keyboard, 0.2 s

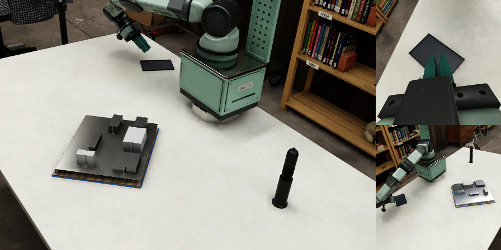R -132 847 1824, 70 60 -38, -47 -1 -88, 10. Camera 1687, 4 57 82, 100 -7 0

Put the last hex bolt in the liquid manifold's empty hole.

> d7 f16 w13 e6 l1
